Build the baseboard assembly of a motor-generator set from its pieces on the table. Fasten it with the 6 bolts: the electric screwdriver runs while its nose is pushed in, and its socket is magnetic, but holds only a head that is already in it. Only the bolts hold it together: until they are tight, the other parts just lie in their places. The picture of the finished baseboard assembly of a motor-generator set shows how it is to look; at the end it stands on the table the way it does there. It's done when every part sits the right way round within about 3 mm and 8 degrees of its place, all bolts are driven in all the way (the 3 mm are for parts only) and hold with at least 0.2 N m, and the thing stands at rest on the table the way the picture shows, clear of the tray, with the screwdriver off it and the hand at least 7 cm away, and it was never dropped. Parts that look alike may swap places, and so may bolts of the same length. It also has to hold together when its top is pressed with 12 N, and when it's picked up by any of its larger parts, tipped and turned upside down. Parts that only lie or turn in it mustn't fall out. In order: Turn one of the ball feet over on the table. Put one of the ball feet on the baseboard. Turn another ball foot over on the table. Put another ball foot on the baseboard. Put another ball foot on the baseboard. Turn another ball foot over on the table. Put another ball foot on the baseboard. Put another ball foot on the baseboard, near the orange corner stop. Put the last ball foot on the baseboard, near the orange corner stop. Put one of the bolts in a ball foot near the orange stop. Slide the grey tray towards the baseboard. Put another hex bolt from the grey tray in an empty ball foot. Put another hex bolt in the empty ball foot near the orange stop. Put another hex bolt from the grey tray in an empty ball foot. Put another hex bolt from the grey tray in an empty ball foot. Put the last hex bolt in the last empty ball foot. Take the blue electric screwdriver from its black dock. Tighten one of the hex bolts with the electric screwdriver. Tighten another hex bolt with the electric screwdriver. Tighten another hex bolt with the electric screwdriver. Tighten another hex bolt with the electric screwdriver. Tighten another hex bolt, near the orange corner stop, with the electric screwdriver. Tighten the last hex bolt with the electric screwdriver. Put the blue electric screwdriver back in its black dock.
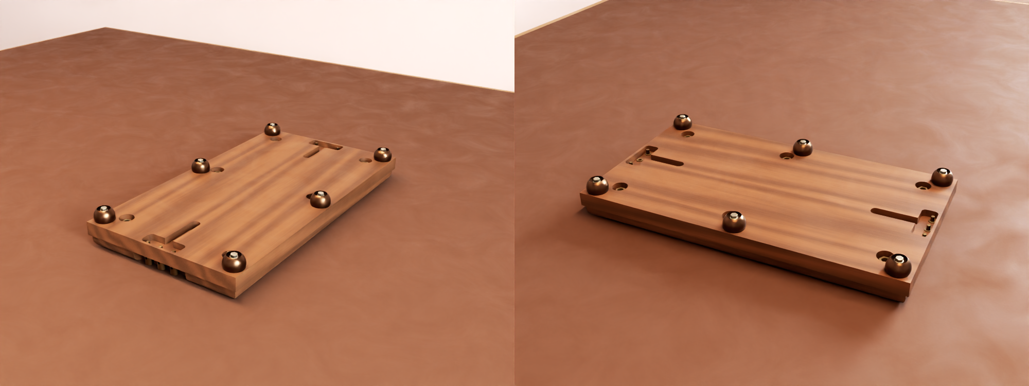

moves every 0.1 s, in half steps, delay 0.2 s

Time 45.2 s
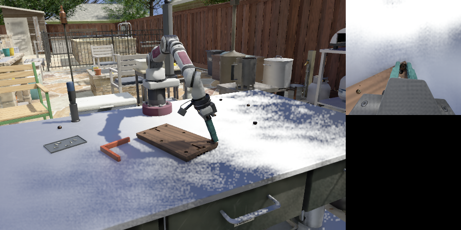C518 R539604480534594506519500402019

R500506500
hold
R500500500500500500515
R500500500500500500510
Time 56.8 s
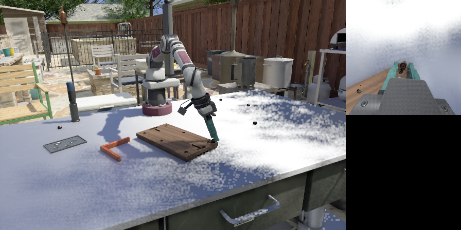C518 R539601481534594506519499402031

R558484568475466534500
R563496574471462539500
R565498576470460537500
R562496573468460536504
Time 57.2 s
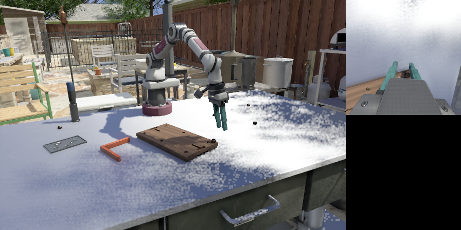C518 R550596494511599494542490410033

R560498572467462535503
R559500571465462534500
R560500569464462532500
R558500568462462531500
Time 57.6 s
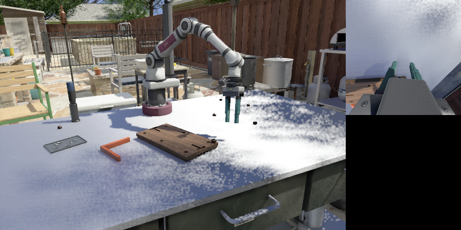C518 R563595508491595470568484429036

R558500568462462528500
R560500566460460527500
R560498566460460527504
R560498566459462526500
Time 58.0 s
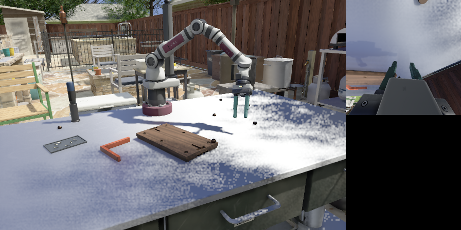C518 R574595522484580442588484455036

R560500566458462523505
R561500567457462522500
R561500567456462519500
R553516561462466515500
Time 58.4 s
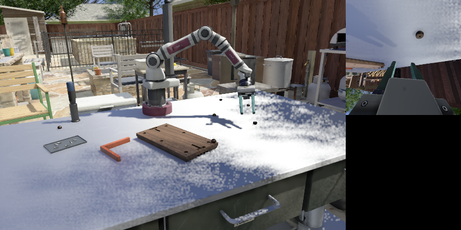C518 R585595534490559420598491481041

R543534548470472512500
R526542529482484506500
R510540510493494502504
R502528501
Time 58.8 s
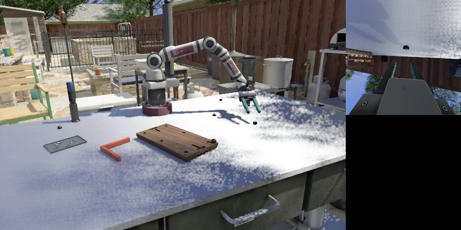C518 R596600545504536407600499504041

hold
R501502498500498500497
hold
hold
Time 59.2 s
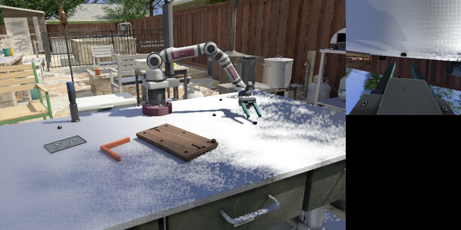C518 R596603545505535407600500505045

R498500499
hold
hold
hold
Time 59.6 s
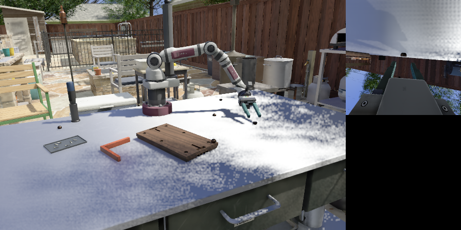C518 R596603545505535407600500506042

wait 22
R500502500500500500496
R500506497
R499512492
R500522484500500500496
R499528482
R501526483
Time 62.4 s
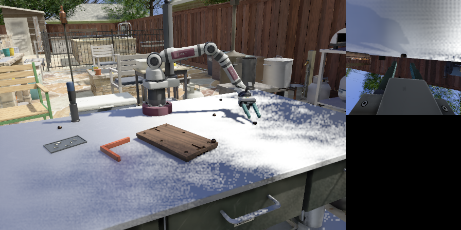C518 R596605544505535407600500506034

R500518487
R501510493
hold
R500500500500500500503
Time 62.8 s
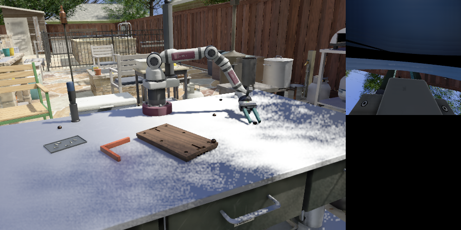C518 R596609541505535407600500505034

R500500500500500500496
hold
R500500500500500500496
R500500500500500500496
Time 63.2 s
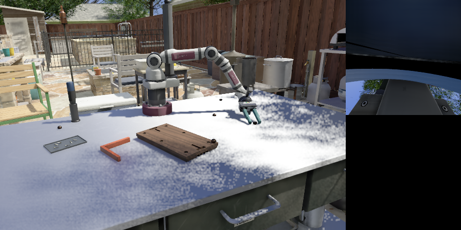C518 R596610541505535407600500505037

R500500500500500500496
R500500500500500500496
R500500500500500500496
hold
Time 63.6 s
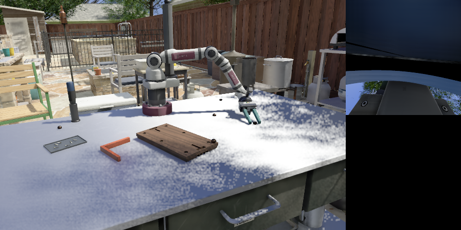C518 R596610541505535407600500505029

hold
R499500502500500500496
hold
R500500500500500500496
hold
R500500500500500500496
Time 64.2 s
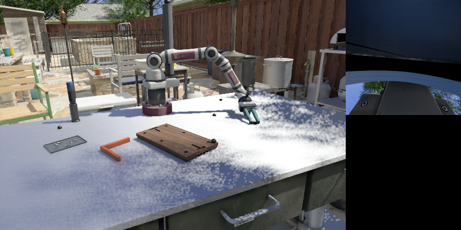C518 R596610541505535407600499505021

hold
hold
hold
R500500500500500500496
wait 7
R500500500503500500500
R500496500506500499500
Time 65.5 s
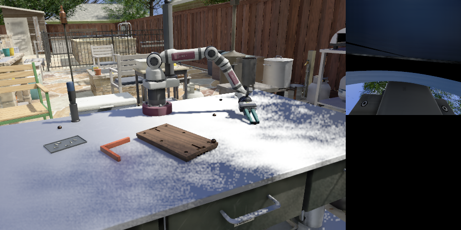C518 R596610541505535407600499505019

R502492501510500500500
R502486501517500501500
R500482500524500502500
R500482500524500502500
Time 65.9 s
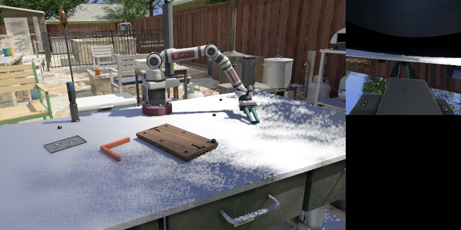C518 R596609541505540409600499506019

R500488500518502499500
R500494500510510488500
R500498500504518473500
R501498498502530453500
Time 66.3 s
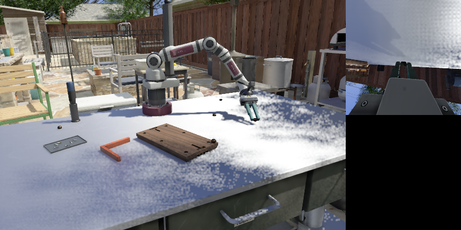C518 R596606541505553416600496503019

R501500498503538438500
R498500499505548424500
R500500500505554414500
R500500500505556409500
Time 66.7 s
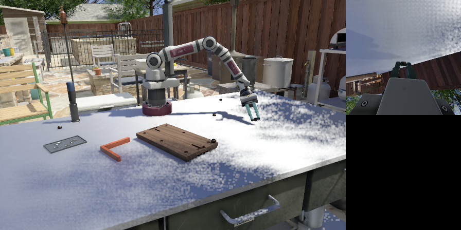C518 R596606541505553416587457478019

R500500500505558409500
R500498500505558409500
R500498500506558407500
R500500500506558407500
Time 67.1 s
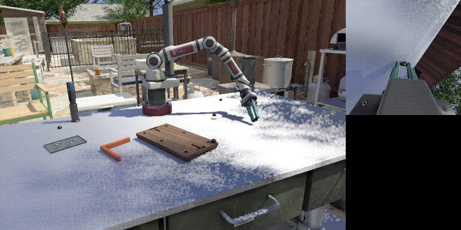C518 R597606541505553415529418451019

R500500500504560406500
R500500500504560406500
R500500500506558407500
R500500500505556409500
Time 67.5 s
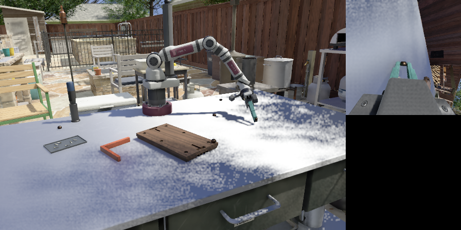C518 R598606541504552415453426453019

R500500500505554411500
R500500500503548423500
R500500500503540436500
R500500500503530451500
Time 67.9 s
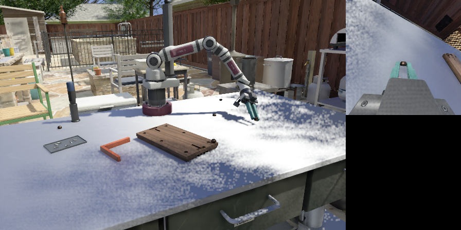C518 R598606541504552415406473479019

R500500500503522464500
R500508500501512480500
R498516499
R498520499
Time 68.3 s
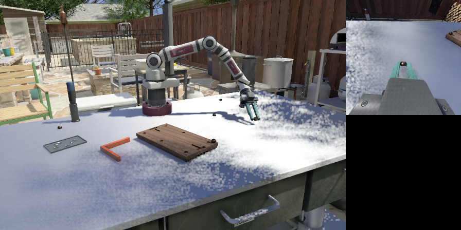C518 R598605541503552415400498495019

R500520500501500498500
R501514498
R500506500500500500515
R500500500500500500512
